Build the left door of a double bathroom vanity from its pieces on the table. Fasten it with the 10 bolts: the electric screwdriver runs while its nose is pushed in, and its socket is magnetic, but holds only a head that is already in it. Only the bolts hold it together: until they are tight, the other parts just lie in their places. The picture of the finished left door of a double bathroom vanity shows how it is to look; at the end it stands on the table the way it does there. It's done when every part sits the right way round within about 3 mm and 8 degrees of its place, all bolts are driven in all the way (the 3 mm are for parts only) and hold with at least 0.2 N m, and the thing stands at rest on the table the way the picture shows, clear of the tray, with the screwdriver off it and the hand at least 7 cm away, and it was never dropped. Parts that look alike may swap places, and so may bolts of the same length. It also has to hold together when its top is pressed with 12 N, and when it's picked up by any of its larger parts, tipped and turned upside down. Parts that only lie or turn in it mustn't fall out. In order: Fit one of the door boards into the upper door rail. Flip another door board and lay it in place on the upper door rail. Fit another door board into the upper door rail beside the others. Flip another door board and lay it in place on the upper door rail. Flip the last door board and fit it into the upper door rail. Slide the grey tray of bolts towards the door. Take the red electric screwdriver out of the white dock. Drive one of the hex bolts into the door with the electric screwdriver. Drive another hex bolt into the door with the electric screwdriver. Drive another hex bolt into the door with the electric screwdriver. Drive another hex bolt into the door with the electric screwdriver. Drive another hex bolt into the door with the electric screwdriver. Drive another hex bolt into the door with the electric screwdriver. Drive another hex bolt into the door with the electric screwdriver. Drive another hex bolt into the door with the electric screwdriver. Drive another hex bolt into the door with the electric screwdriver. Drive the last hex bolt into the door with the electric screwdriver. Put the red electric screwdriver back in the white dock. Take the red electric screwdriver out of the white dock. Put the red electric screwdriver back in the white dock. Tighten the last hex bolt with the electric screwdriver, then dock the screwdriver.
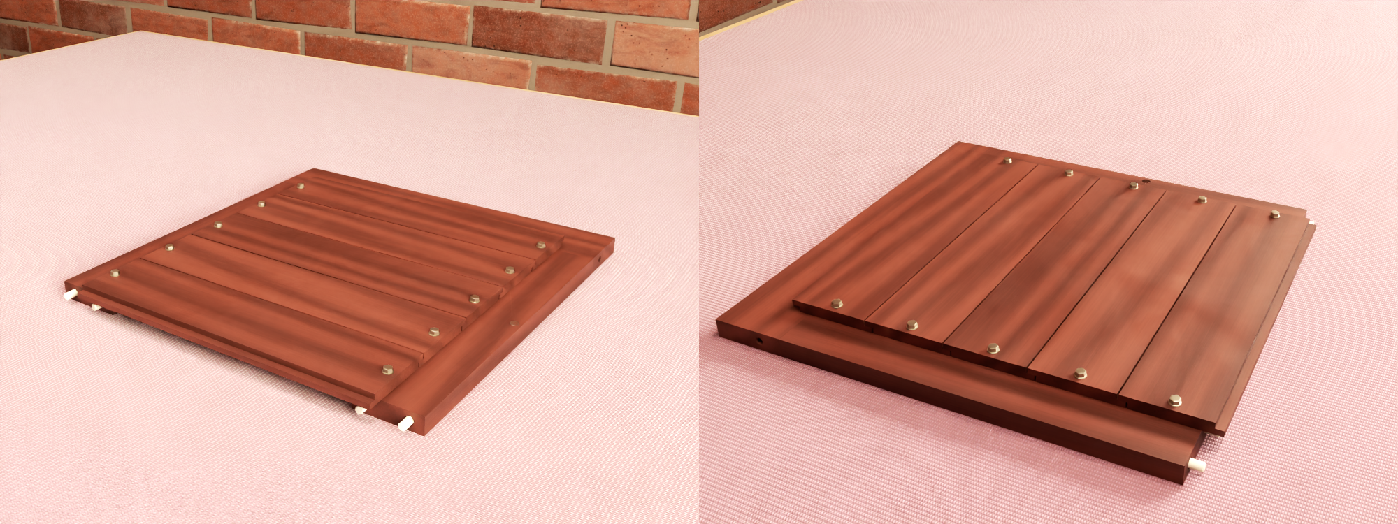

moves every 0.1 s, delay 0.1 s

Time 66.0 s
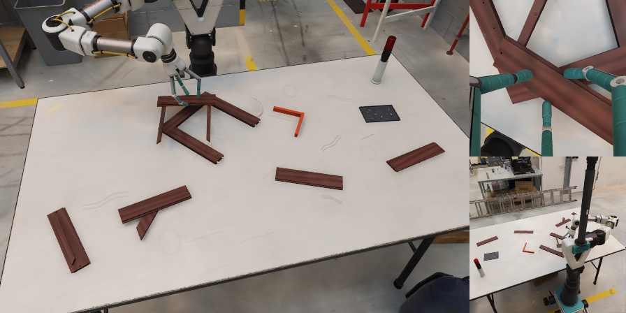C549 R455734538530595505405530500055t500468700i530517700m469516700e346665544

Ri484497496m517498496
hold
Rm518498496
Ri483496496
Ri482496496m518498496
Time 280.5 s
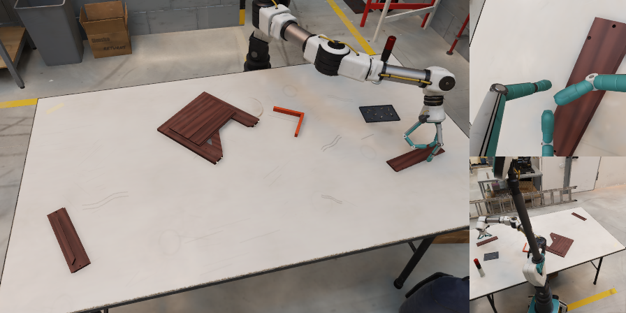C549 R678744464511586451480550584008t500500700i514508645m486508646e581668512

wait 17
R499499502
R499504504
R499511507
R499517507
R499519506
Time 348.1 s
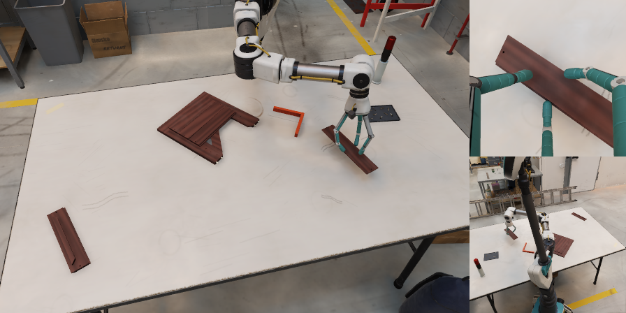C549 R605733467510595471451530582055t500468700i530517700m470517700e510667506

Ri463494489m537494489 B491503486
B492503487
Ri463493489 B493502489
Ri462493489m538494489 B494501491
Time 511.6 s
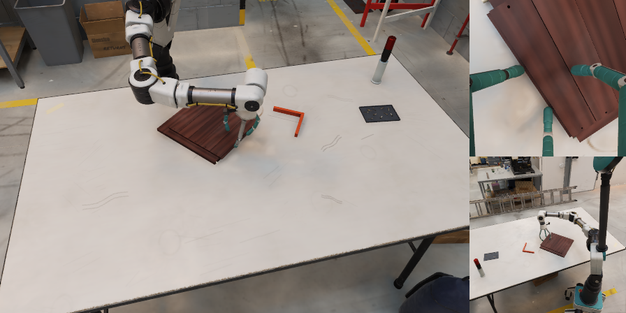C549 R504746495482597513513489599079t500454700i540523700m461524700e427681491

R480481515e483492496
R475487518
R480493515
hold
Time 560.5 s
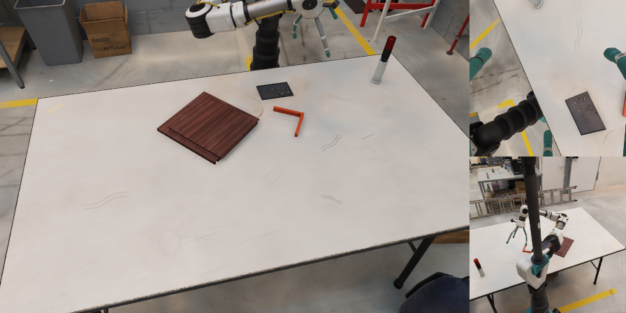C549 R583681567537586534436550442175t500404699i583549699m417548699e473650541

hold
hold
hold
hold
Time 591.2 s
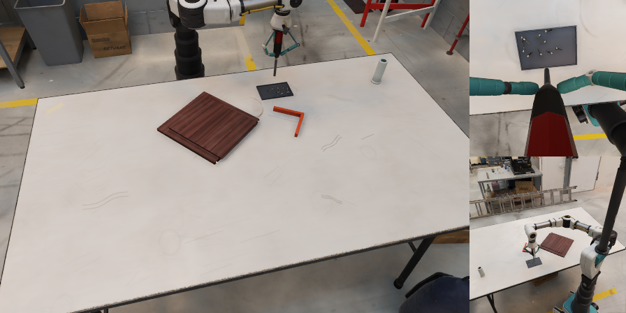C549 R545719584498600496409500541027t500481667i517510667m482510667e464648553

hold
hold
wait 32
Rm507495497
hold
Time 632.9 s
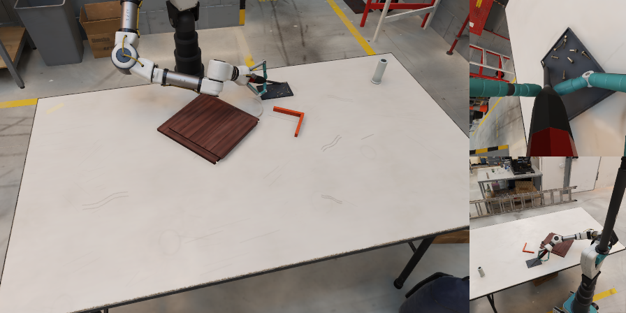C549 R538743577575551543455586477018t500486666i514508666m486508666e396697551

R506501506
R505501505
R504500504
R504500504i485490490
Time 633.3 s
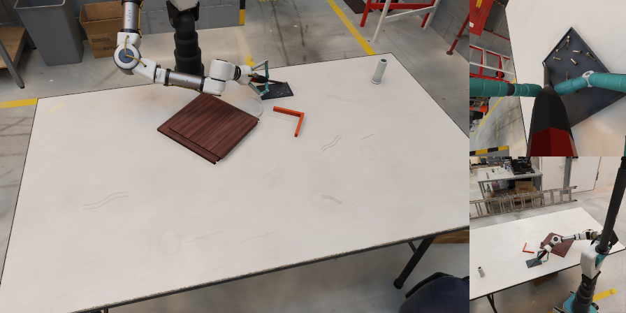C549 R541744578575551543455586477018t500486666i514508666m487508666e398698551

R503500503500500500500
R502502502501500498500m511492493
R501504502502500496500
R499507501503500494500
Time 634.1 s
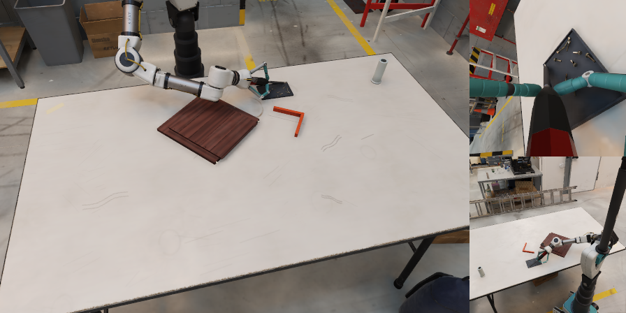C549 R541746578579542544463591481018t500485666i514507666m486507666e396705557

R501509503503500493500
R502507504502500496500
R503504505501500498500
R505502505
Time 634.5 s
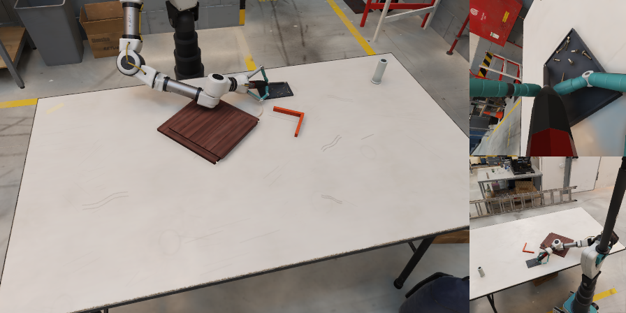C549 R541748578583533546471595485018t500485666i514507665m487507666e395711564

R506503506
R506504508
R507504508
hold
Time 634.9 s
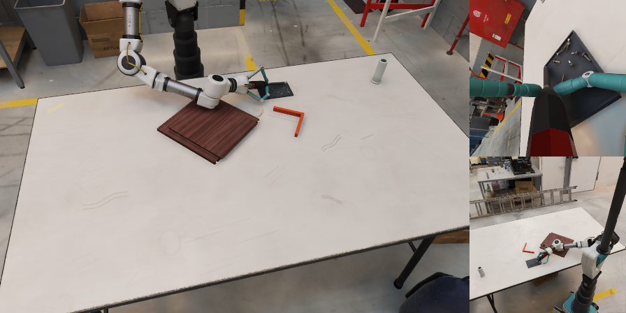C549 R541747578583531545473595485018t500485665i514508665m486507666e396712565

hold
hold
R503503506
R500501505
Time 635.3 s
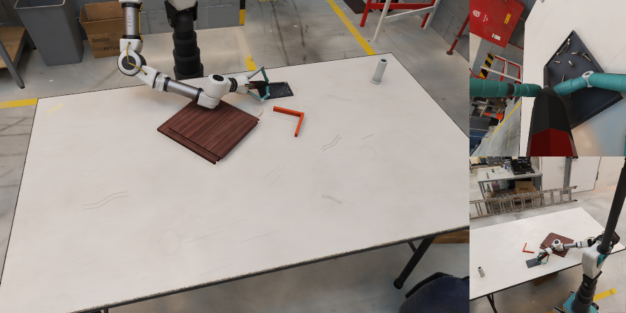C549 R542747578583532545472595484018t500485665i514508665m486508666e397712565

R497498503
R495496501
R493492499499500502500
R492486498498500504500
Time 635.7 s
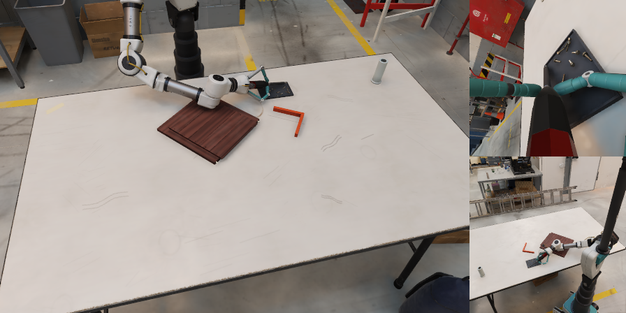C549 R542748578583532546472595485018t500485665i514507665m487507666e396712565

R496478499494499510500m512493492
R501469501490499519500
R508462504486499526500
R512459506483500531500
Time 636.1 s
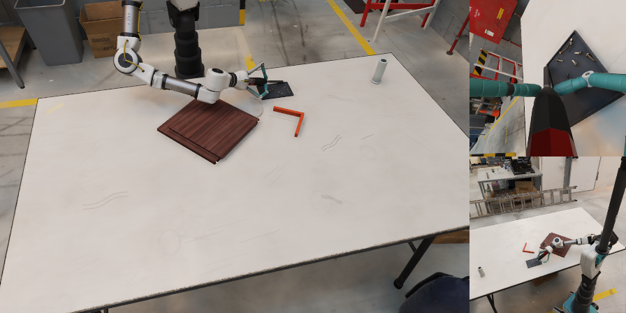C549 R540742578578544544461590479018t500485665i514508665m486508666e397698551

R515460509481500534500
R519462510480500535500
R522465512480501535500
R524468513480501535500
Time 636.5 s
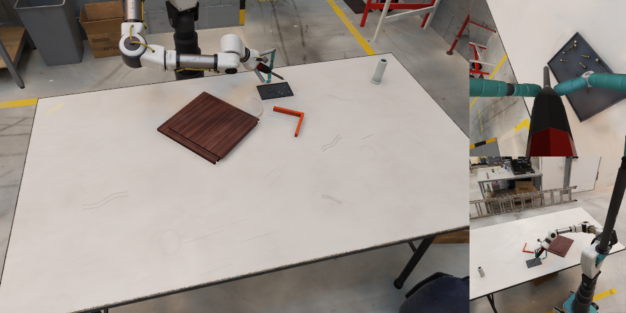C549 R543733580560572535437570466018t500485665i514508665m486508666e412677539

R525471516480501535500
R526474518481500535500
R527478520481500534500i486490491
R528482521481500533500
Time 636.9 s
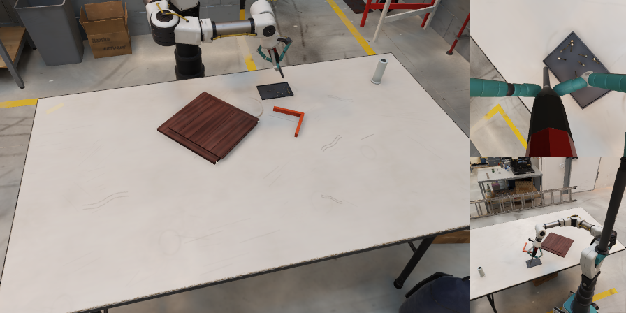C549 R549725583523596516415528455018t500485665i513507665m486508666e453651545

R524486518484500527500
R515490513
R506494507495500508500
R500497502t500512494
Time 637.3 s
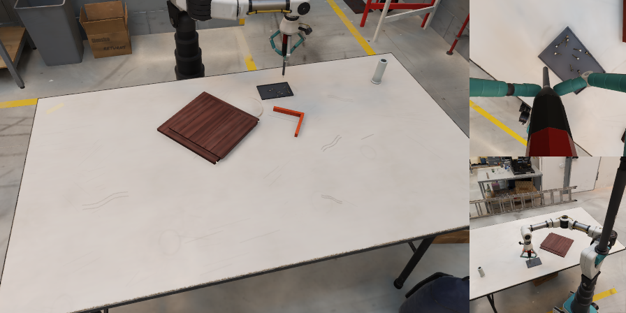C549 R555722586496600502412497453017t500485666i513507665m486508666e472644560

R498498500499500500500
hold
hold
hold
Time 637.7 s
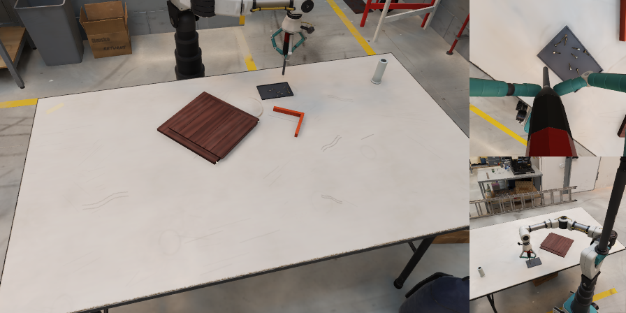C549 R554722586494600500412495453017t500485666i513507665m486508666e474643561

hold
hold
hold
Ri486491491
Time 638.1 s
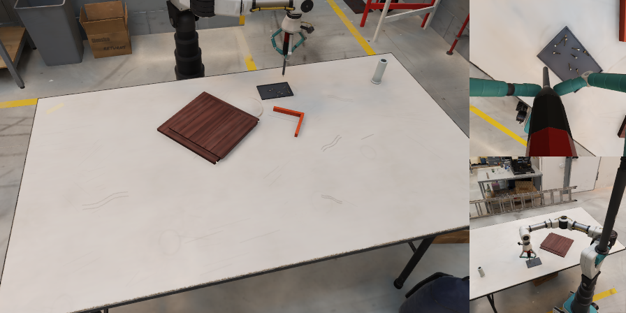C549 R555722586494600500412495453017t500485666i513507665m486508666e474643562

Rm512492491
hold
hold
hold
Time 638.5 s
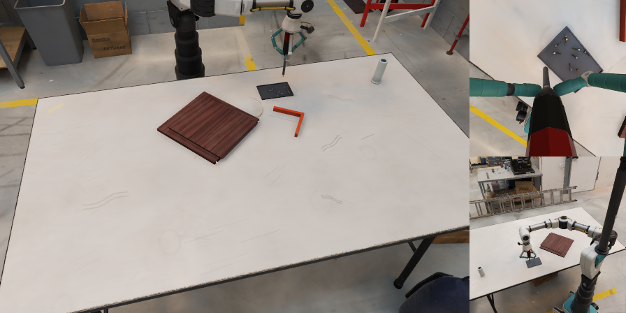C549 R555722586494600500412495453017t500485666i513507665m486508666e474643561

hold
hold
hold
hold
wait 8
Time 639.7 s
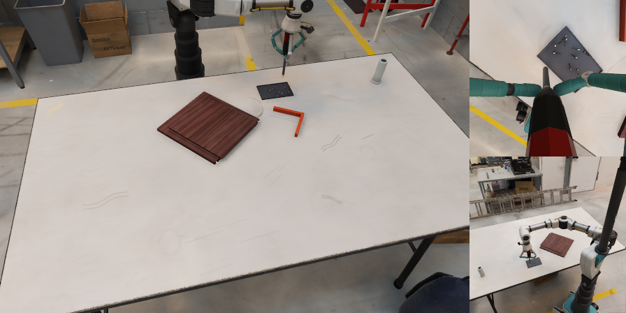C549 R555722586495600500412495453017t500485666i513507665m486508666e474643561

Rm513491491
hold
hold
Ri487491492
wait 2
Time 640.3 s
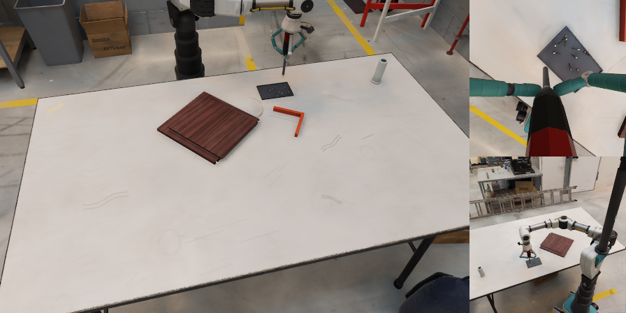C549 R555722586495600500412495453017t500485666i513507666m486507666e474643561

hold
hold
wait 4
R495498496500500499500
R488498485499500498500
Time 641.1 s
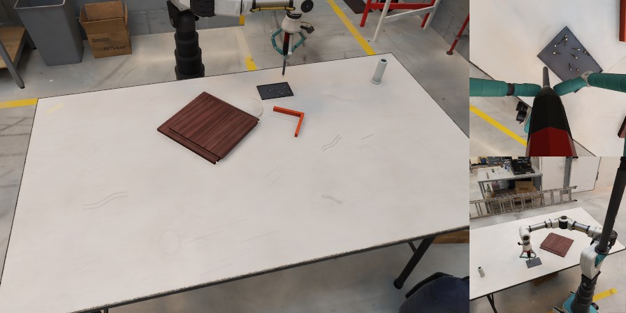C549 R555722586495600500412495453017t500485666i513507666m486507666e474643561

R478498471498500497500
R470499458497500496500
R464499450497500495500
R461498447496500494500
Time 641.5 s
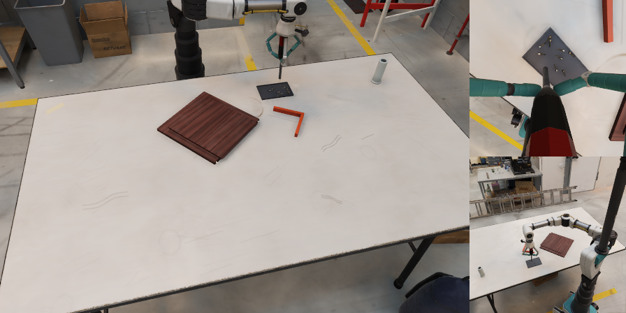C549 R548722577498600497412497453017t500485666i513507666m486507666e466642555

R459498445496500495500
R459498446496500495500
R460499446496500495500
R461499446496500495500
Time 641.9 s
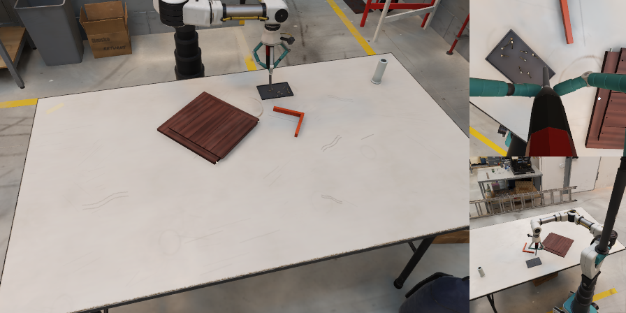C549 R535722559504600493411501454017t500485666i513507666m486507666e449641542

R461499447496500495500
R461498448496501495500
R462499450496501496500
R464499452496500496500
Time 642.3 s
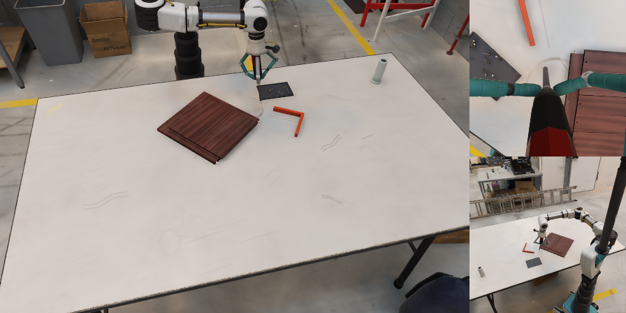C549 R521722539511599488411504454017t500485666i513507666m486507666e426641534

R467499456496500496500
R471499462497500496500
R478499471497500497500
hold
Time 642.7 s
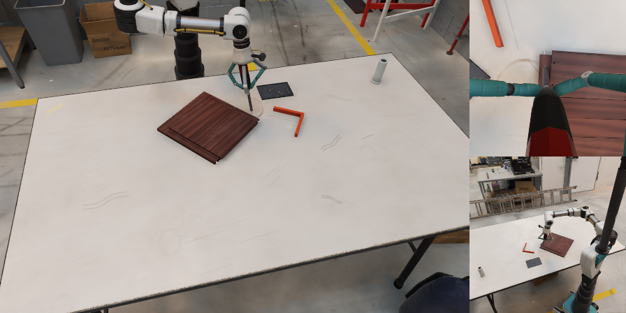C549 R512723527515598485412506454017t500485666i513507666m486507666e415641532

R495498494
hold
hold
hold
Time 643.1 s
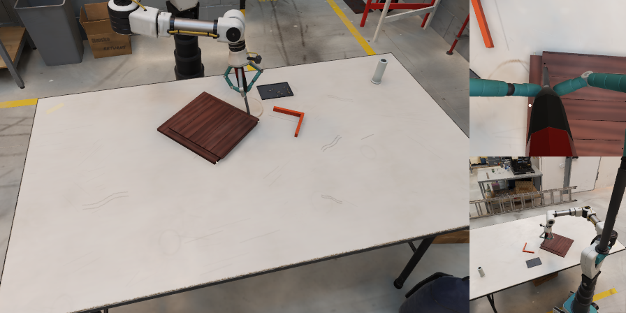C549 R510723524516597483412507453017t500485666i513507666m486507666e411641531

hold
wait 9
Rm514491490
hold
hold
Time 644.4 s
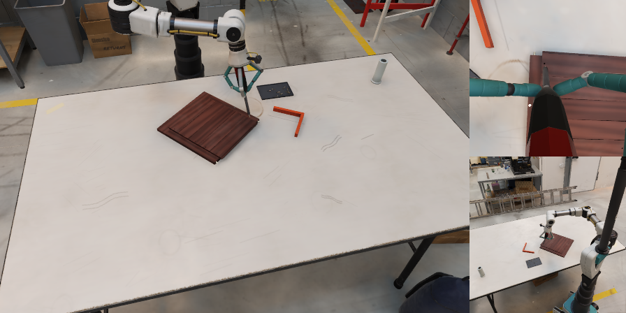C549 R510723524516597483412507453017t500485666i513507666m486507666e411641531

hold
hold
hold
hold
hold
Ri488492492
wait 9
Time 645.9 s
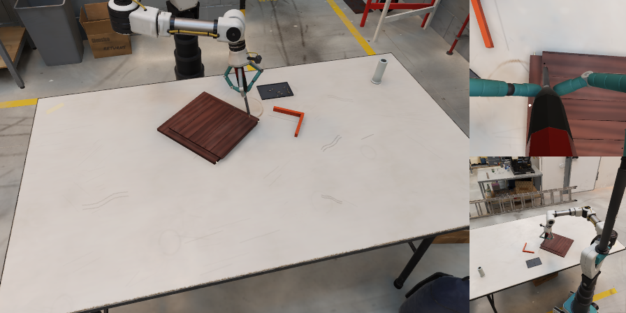C549 R510723524516597483412507453017t500485666i513507666m486507666e411641531

hold
hold
hold
hold
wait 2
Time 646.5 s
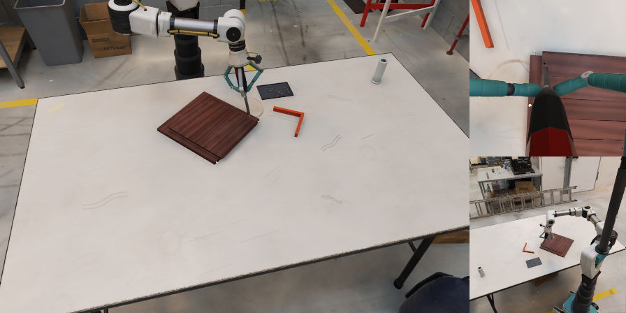C549 R510723524516597483412507453017t500485666i513507666m486507666e411641531

R502499501
R507502498i488492493
R509506497
R508508497
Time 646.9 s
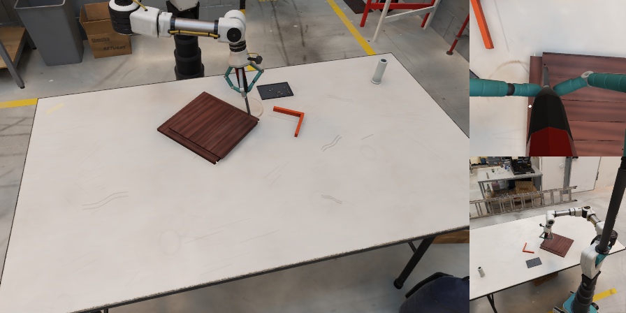C549 R511724523516597483412507453017t500485666i513507666m486507666e411642531

R504506499500501500500m514490490
R501503501
hold
hold
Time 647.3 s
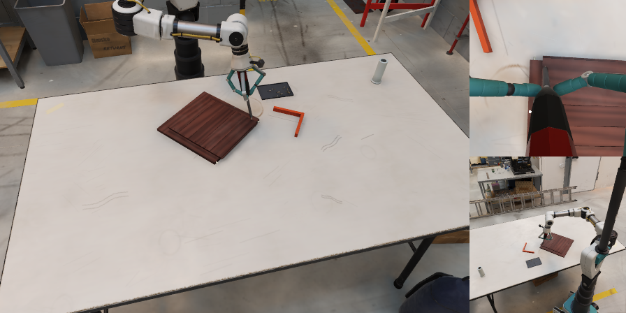C549 R512726522516597483411507454017t500485666i513507666m486507666e413643532

hold
hold
hold
hold
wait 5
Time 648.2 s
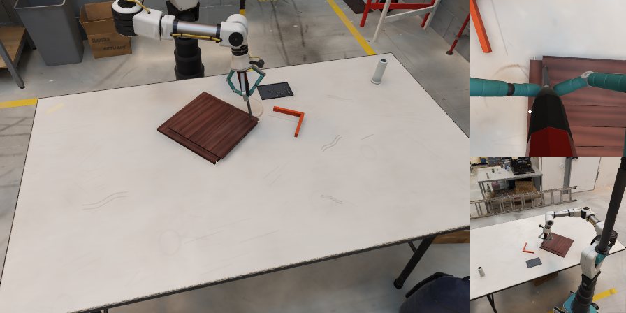C549 R512726522516597483411507454017t500485666i513507666m486507666e413643532

hold
hold
hold
hold
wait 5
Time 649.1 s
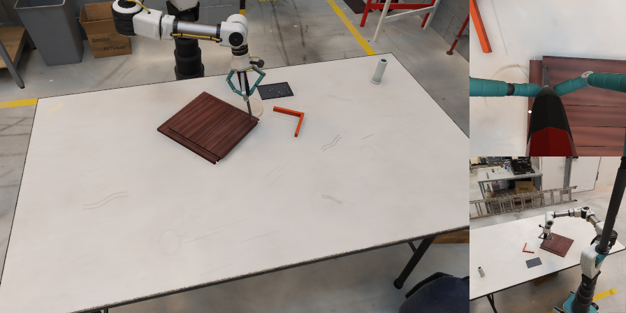C549 R512726522516597483411507454017t500485666i513507666m486507666e413643532

hold
hold
hold
hold
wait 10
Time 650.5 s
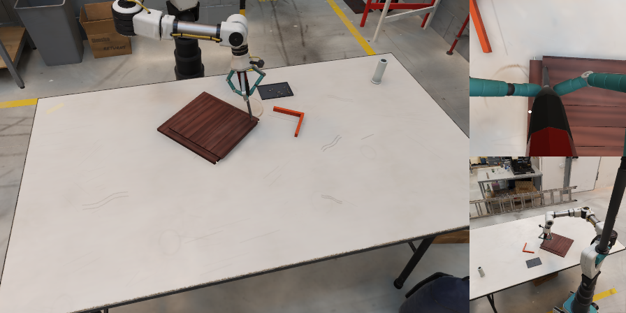C549 R512726522516597483411507454017t500485666i513507666m486507666e413643532

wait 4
R500498502
hold
R500499503t500511494
hold
R500500503
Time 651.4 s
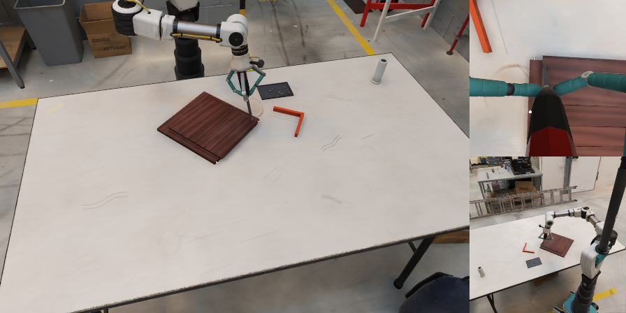C549 R512727522516597483411507454017t500485666i513507666m486507666e413643532

hold
R499500502
R499499502
R499500502
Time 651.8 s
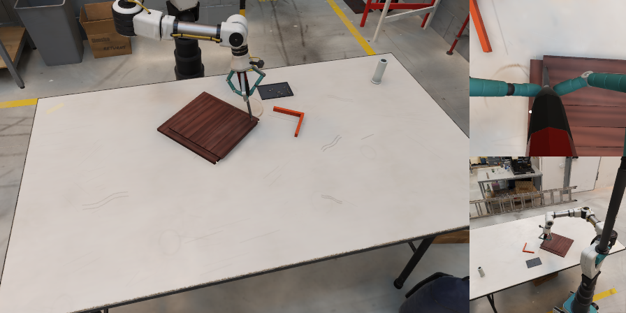C549 R512727523516597483411507454017t500485666i513507666m486507666e413644532

R499500502
R498499502
hold
R498499503
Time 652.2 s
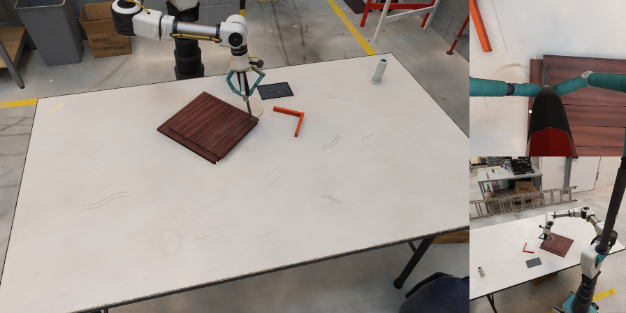C549 R512727523516597483411507454017t500485666i513507666m486507666e413644532

hold
R501498501502500502500
R504497499503500505500
R507497496505500507500
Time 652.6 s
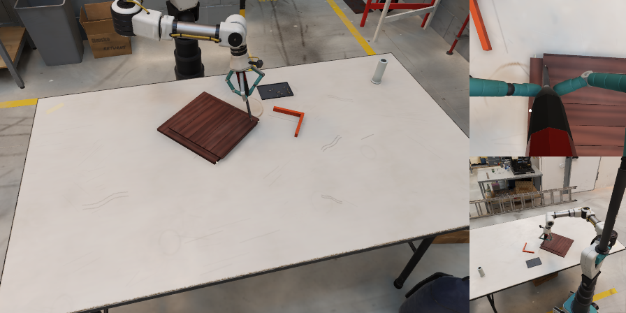C549 R511727523516597484411507454017t500485666i513507666m486507666e412644531

R510497495506499508500
R510496495506500508500
R510496496506500508500
R509497496505500508500
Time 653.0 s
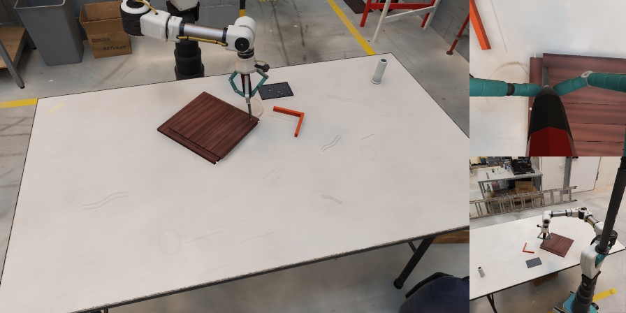C549 R514727521507599490411502454017t500485666i513507666m486507666e419644532

R509498495505500508500
R508499496505500508500
R507500497505500507500
R505500499
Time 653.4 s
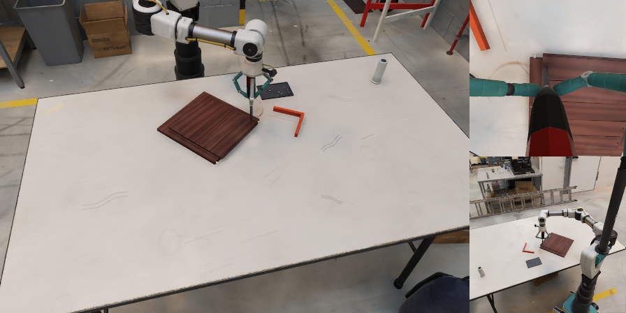C549 R516727520498600497411497454017t500485666i513507666m486507666e429644534

R503501500
R501501501
hold
R500500501
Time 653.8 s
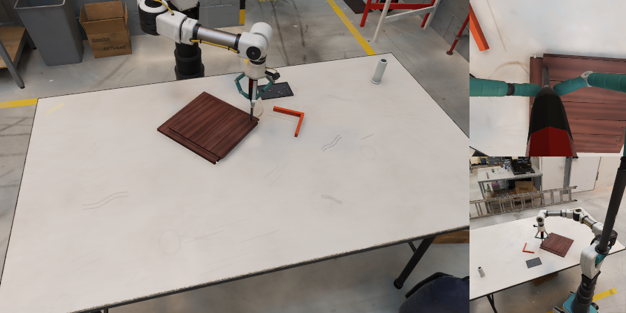C549 R516728520495600499411496454017t500485666i513507666m486507666e433645536

hold
hold
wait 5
Re500518502
hold
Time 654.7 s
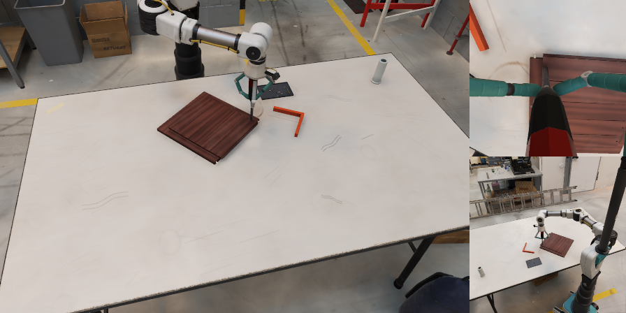C549 R516728519496600499411496454017t500485666i513507666m486507666e433645536

hold
hold
hold
hold
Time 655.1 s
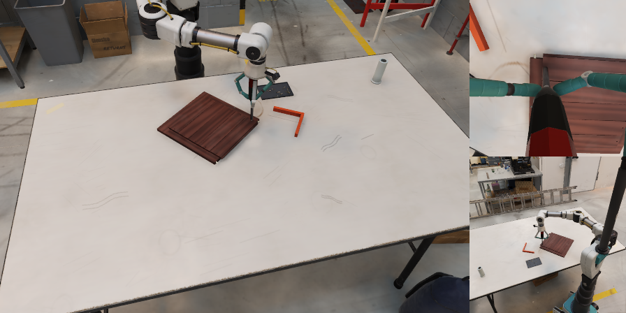C549 R516728520496600499411496454017t500485666i513507666m486507666e433649536

hold
hold
hold
hold
hold
hold
hold
hold
Ri488492492
hold
hold
hold
hold
hold
hold
Rt500512493
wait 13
R500498501
R501496501
R501497501
R501499501
hold
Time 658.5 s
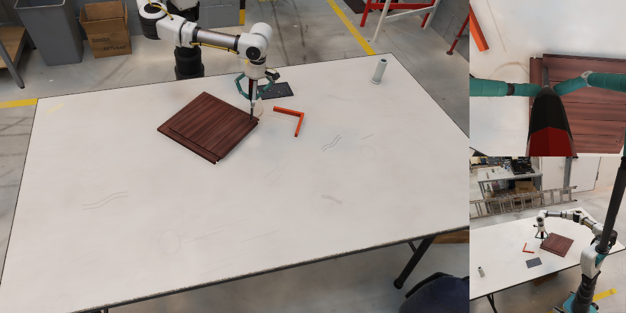C549 R516728519496600499411496454017t500485666i513507666m486507666e433649536

hold
hold
hold
hold
hold
hold
hold
hold
hold
hold
hold
Ri488493492
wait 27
R500500502
R500502502
R500504502
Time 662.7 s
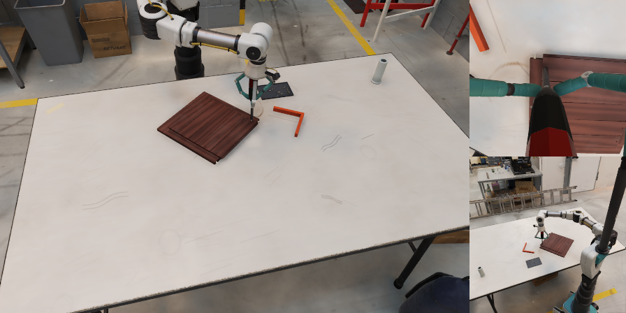C549 R517728519496600499411496454017t500485666i513507666m486507666e433649536

R500505501
R500505501
hold
Ri488492493
